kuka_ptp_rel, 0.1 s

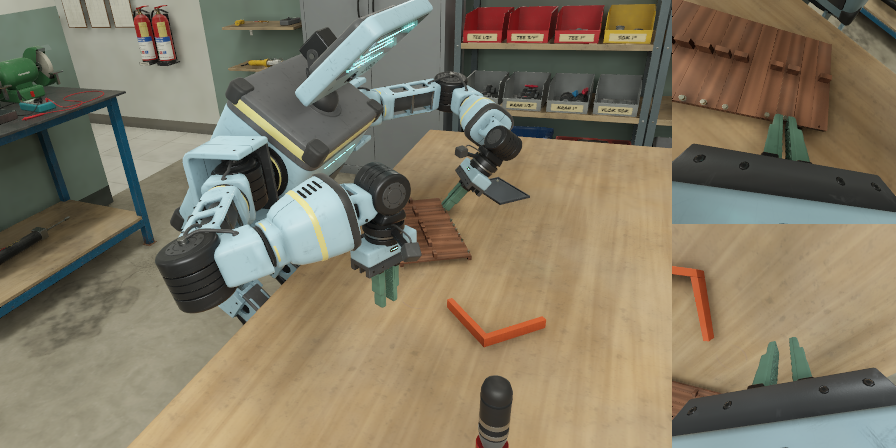R joints 130 70 -80 123 -81 100 79, 429 -330 107, 0 0 -100, -42 -91 0, 17. L joints 128 55 -103 109 128 -87 -102, 386 218 23, -57 -31 -76, -50 87 2, 6. Torso joints 263. Base. Camera 734 -1055 674, -42 78 -47, 90 44 -7

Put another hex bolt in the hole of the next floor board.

L: PTP_REL {A1 -0.12, A2 -0.02, A3 -0.02, A4 -0.03, A5 -0.10, A6 0.07, A7 -0.05}
L: GRIP(20.0)
